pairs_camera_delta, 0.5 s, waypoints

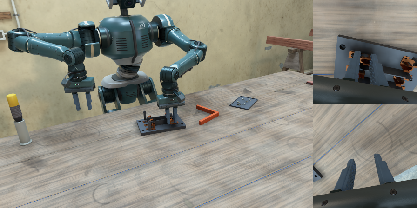R -297 12 1004, 6 91 40, -100 5 3, 36. L 67 72 1067, 7 92 40, -97 15 -19, 18. Base. Camera 529, -6 -92 -40

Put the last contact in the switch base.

L: position x=+1 y=+5 z=+4 grip=-10 | base forward=+0 left=+0 turn_left=+0.0
